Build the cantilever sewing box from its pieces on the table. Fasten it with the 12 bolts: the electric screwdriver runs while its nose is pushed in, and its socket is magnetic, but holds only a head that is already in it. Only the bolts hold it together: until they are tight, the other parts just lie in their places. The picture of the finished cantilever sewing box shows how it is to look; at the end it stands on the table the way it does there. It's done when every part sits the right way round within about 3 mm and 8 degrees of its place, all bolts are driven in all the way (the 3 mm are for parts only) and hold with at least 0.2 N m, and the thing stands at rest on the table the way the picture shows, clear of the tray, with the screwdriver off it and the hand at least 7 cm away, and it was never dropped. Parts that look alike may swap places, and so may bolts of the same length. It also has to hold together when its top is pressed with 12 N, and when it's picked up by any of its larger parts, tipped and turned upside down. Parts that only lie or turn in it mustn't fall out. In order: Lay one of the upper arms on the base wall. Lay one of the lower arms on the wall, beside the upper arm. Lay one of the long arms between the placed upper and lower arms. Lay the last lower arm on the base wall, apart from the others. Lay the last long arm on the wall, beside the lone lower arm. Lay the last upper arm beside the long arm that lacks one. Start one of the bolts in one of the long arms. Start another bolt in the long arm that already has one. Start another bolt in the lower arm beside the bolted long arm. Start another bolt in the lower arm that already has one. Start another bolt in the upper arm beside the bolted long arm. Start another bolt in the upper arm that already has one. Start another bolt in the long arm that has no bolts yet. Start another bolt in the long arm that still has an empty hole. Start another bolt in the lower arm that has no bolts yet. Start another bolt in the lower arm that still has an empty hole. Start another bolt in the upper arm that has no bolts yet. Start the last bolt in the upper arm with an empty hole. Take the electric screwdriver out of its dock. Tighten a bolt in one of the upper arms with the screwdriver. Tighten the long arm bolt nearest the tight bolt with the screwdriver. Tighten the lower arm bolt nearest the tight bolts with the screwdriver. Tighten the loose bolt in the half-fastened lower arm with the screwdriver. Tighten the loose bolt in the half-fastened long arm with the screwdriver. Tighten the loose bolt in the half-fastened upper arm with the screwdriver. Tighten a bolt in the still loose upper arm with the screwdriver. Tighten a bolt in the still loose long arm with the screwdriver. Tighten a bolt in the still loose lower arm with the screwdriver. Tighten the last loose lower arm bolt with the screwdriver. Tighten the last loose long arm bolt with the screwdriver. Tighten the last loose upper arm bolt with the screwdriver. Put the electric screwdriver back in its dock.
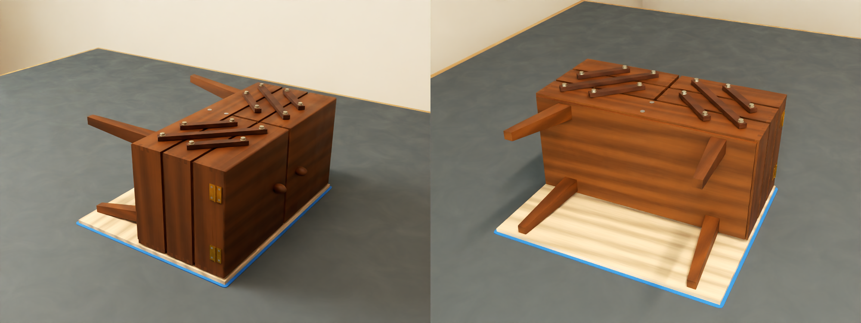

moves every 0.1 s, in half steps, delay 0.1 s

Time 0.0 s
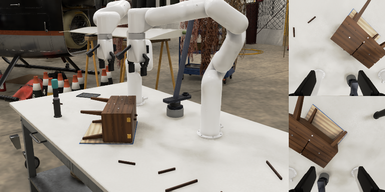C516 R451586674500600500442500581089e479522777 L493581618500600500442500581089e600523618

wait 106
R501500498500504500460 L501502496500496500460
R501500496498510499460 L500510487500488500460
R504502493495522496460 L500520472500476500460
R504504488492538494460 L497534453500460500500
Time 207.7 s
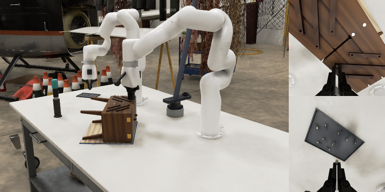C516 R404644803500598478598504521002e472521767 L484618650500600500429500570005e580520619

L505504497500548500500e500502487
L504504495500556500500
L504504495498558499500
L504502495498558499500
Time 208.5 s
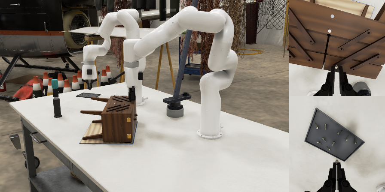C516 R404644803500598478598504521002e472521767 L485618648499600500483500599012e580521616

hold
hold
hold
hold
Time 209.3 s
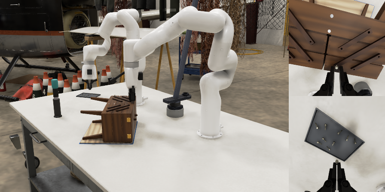C516 R404644803500598478598504521002e472521767 L485618648499600500483500599012e580521616

R495492496498504499500 L500490500500498500500
R489478491497512495500 L500476500500494500500
R479458485494526488500 L496466505500470500500
R471440476491538482500 L494468508501440498500
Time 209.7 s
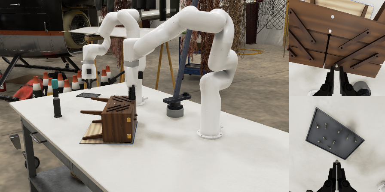C516 R403642802501597477599503517002e473521767 L485616648499600500481500598012e581521615

R461424466491548477500 L491476514501416498500
R459420456489552473500 L488482511498404499500
R456416443488556470500 L490482515498398499500
R462422438488556467500 L490480512500398500500
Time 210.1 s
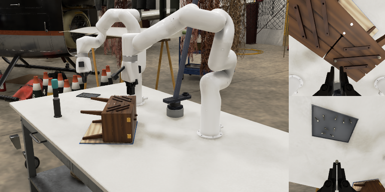C516 R396628795507595470598488484002e474521767 L483611651500600500432500574012e581521618

R466424431489554466500 L490482512500398500500
R470428426491554464500 L490482515500398500500
R477436427492552462500 L490482515500398500500
R481440428493552461500 L490484515500398500500
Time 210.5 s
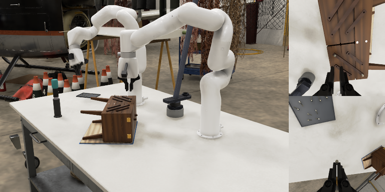C516 R389612782515590460579465449002e471521765 L481607654500600500400500508012e580520621

R491446428494552459500 L489484517500396500500
R500450430496550458500 L489482517500396500500
R512456432497548456500 L489482514500398500500
R519462433498546455500 L490482515500398500500
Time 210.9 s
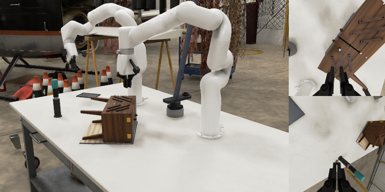C516 R387600768523584450542445428002e468522763 L479603657500600500422500438012e578520623

R532470433501546454500 L489482517500398500500
R542480433501546454500 L489482520500398500500
R552490436502544453500 L486484520500398500500
R560498436502542450500 L485482524500396500500
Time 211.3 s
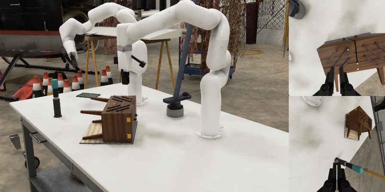C516 R393594754530575441497439421002e472521764 L476600660500600500484500401012e576520626

R568504439504540451500 L482484522500398500500
R574510444503538448500e553500530 L481484526500398500500
R580512446502536447500 L478482531500398500500
R584516447503534443500 L475482534500396500500
